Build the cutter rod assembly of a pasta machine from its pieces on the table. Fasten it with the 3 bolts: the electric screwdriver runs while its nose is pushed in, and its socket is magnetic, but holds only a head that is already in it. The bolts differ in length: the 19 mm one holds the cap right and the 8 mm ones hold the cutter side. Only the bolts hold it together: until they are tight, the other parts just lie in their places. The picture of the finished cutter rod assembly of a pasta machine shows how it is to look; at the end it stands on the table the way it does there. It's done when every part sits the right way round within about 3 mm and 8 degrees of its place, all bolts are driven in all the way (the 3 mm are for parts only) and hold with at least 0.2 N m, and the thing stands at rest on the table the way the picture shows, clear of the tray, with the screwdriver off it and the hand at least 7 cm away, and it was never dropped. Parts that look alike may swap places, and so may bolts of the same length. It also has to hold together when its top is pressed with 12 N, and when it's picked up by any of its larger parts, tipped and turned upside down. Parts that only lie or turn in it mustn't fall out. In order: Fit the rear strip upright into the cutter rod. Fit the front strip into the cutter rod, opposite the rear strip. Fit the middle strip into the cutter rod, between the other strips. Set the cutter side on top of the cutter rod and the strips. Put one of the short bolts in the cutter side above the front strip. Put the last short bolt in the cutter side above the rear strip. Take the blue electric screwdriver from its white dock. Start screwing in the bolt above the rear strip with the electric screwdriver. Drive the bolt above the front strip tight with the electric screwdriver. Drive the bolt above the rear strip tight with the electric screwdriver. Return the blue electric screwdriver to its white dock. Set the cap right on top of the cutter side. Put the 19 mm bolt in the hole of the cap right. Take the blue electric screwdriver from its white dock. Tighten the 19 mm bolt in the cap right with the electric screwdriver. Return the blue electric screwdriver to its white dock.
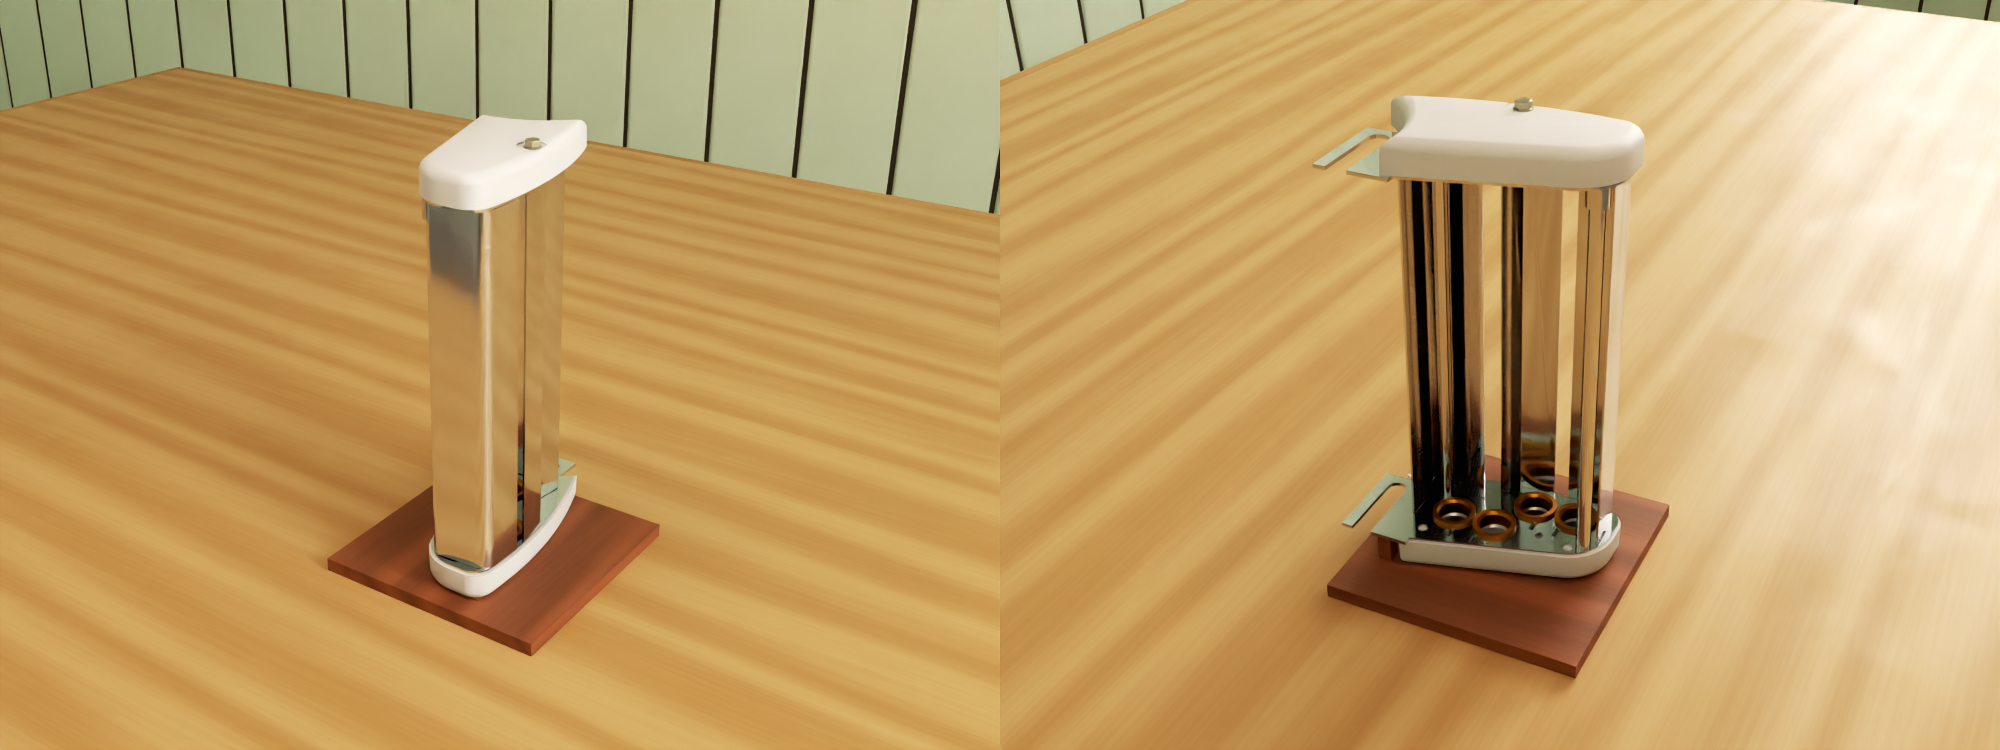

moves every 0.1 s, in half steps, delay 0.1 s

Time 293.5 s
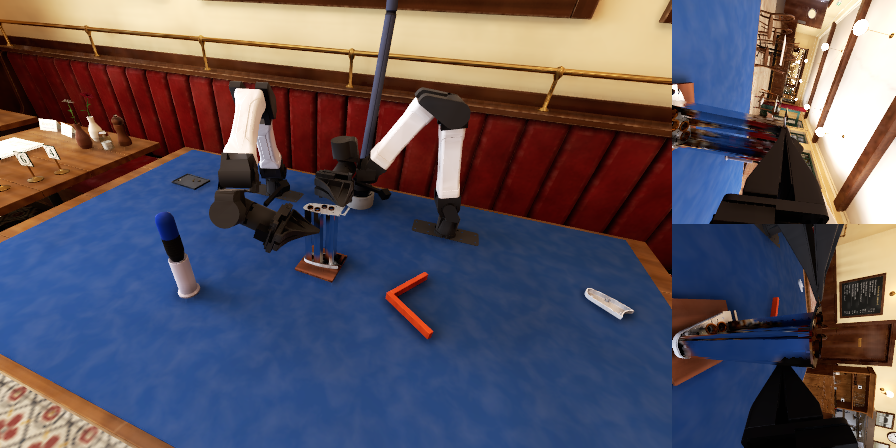C535 R496604397592534480535406500000 L503595403468506405492400497000

hold
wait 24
L498506500502504498500
L498506500502506500500
L498506502502508500500
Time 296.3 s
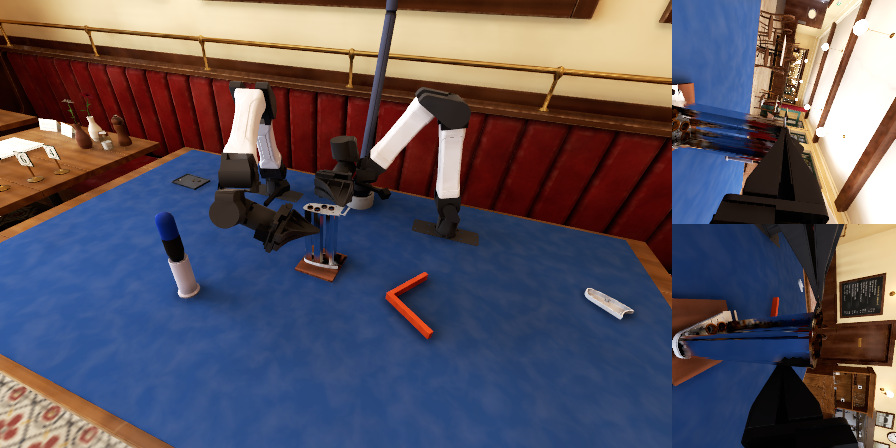C535 R496604397592534480535406500000 L504595402467506406493400496000

hold
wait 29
L496508499501502496500
L496508499499502496500
hold
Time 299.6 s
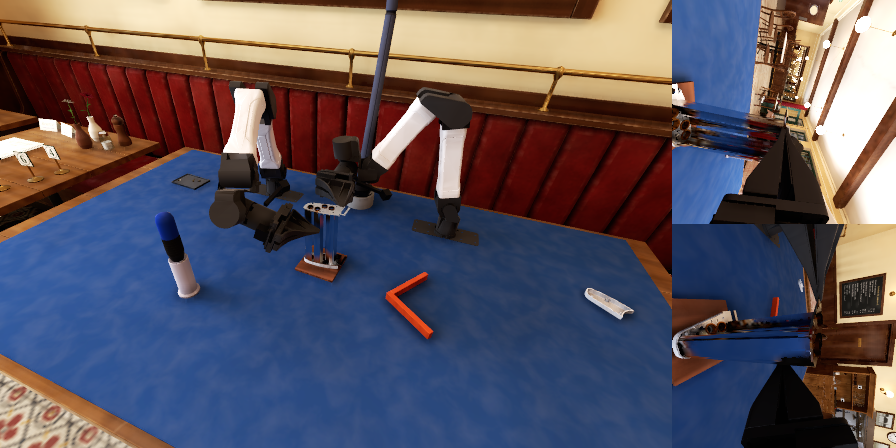C535 R496604397592534480535406500000 L504595402466506406493400496000

hold
hold
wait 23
L498508500500502498514
L498506500
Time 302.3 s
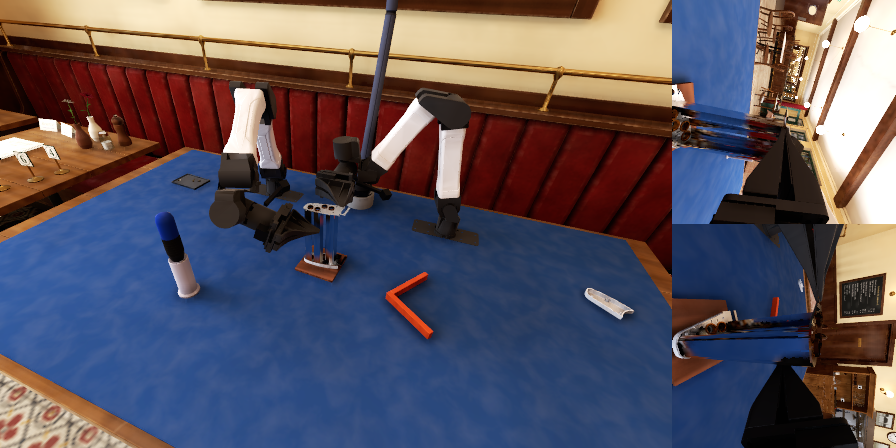C535 R496604397592534480535406500000 L504595402466505406492400497000

hold
L498502502
hold
hold
hold
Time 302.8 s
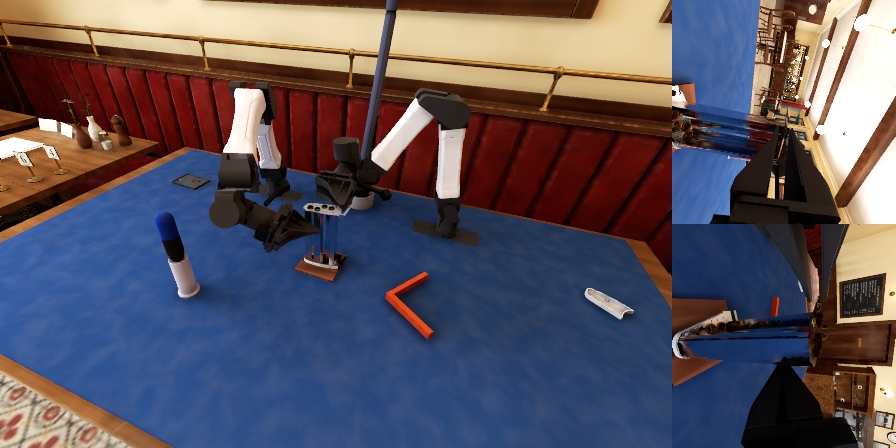C535 R496604397592534480535406500000 L504595403466506406492400497014

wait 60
R498500500 L500502502500500500500
R487500491 L505500515
R475502485 L510498529
R459502483499502506500 L515496538500500498500
R445500491501508516500 L516488540499502494500
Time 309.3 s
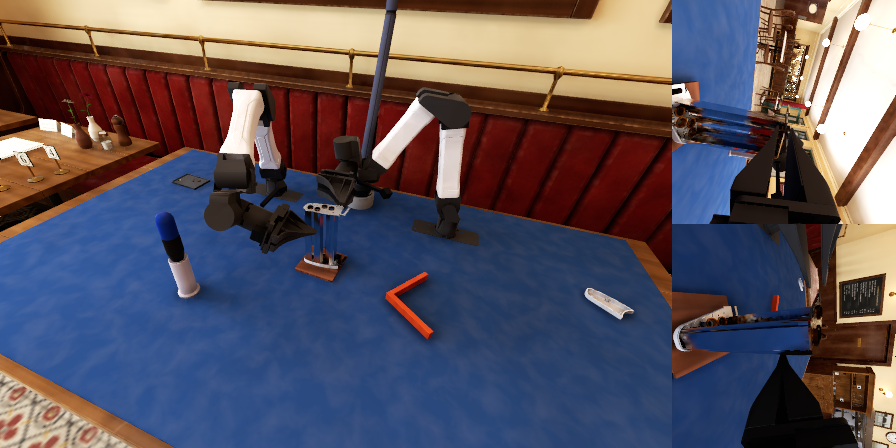C535 R491604395591535479536407500000 L505595407466506406491400497014

R426498503501520537500 L517468538495508474500
R407498517503530556515 L514448530493516454500
R395490532503534566500 L505438513496522440500
R389490542504534568500 L489444494505528436500
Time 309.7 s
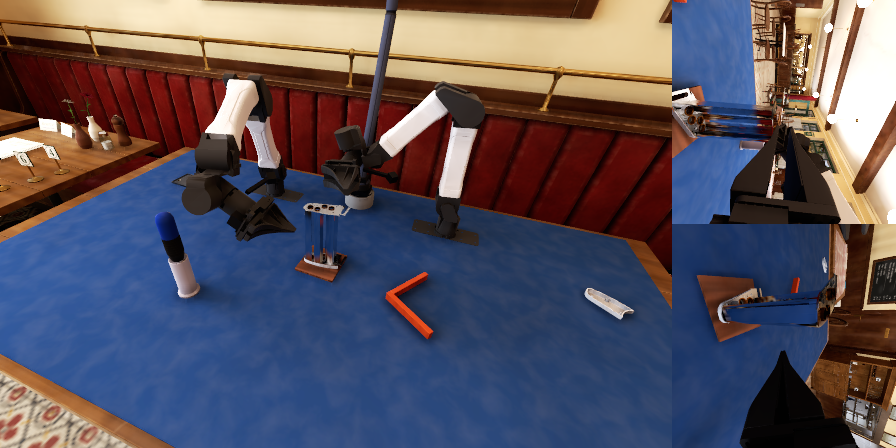C535 R476603397572560467561421491015 L507587412460512409468405502014

R386490548506534562500 L458466467527530448500
R382494549507534557500 L430490445549530461500
R382500549509532547500 L420508434568524477500
R382504547510532541500 L426518432576518487500
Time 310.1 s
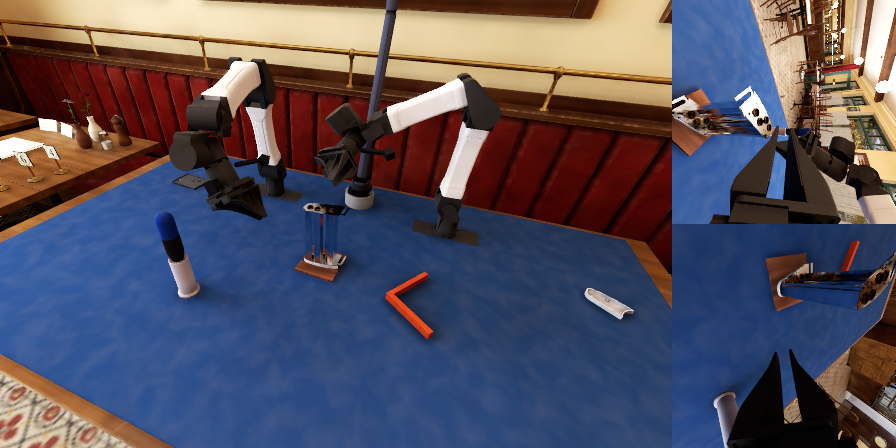C535 R454601406538583458581449472015 L496583404451545426443419488014

R384508548512532533500 L440514433582512499500
R382508549512532529500 L456508438582508507500
R383510551513532525500 L469502445581502513500
R384510556514532521500 L478496448580500517500
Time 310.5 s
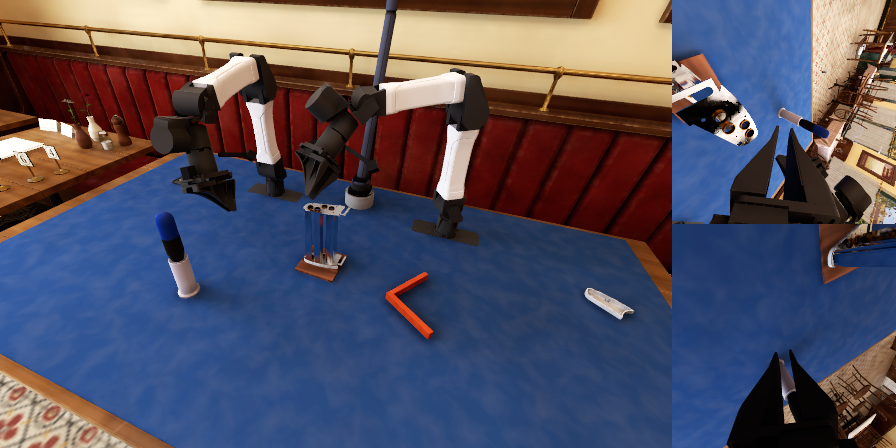C535 R433603415512591459581468452015 L486585392446574460443433452014

R387512561515532517500 L487486452580498520500
R389514563514532513500 L496478458573496521500
R394516568514532511500 L503476468560496518500
R398518571515532507500 L505480476544496515500
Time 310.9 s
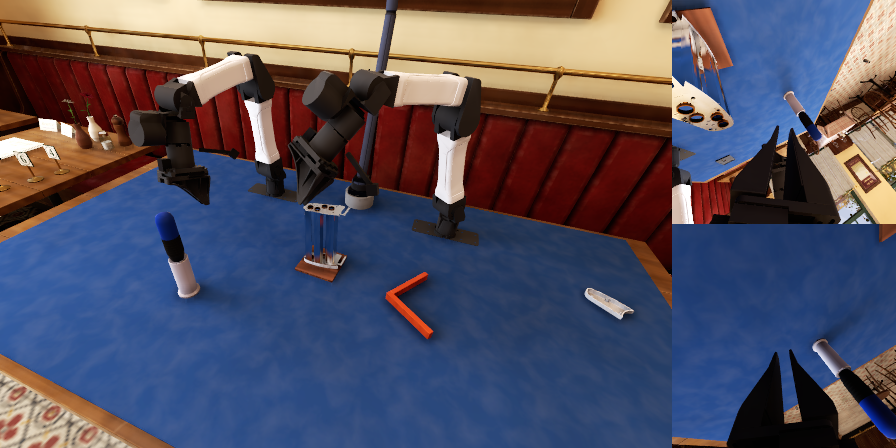C535 R411605426495594466572480433015 L485581384436577495451455425014

R405518576515532505500 L505484485531496510500
R410518581516532503500 L504488491521498508500
R413518586514532503500 L503492495513498505500
R416520589512532500500
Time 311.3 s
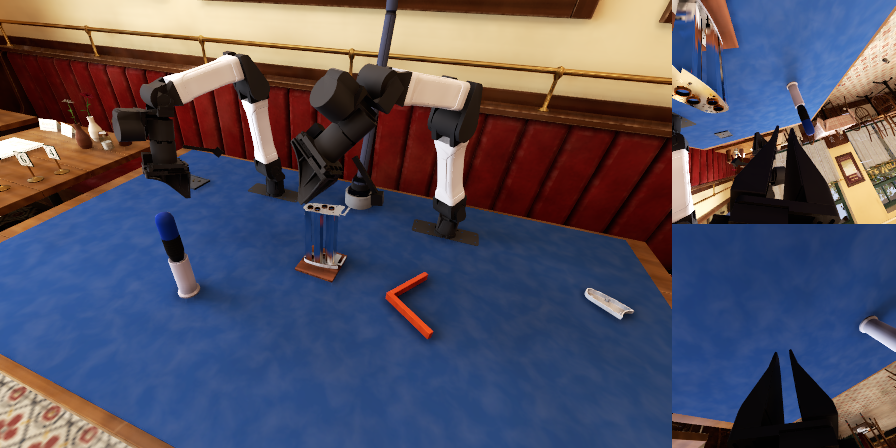C535 R394609440486596477557488418015 L485579382432573506455464418014

R423522594511532498500 L500500500
R430526600511532498500
R437528606509532496500
R443530609509532496500
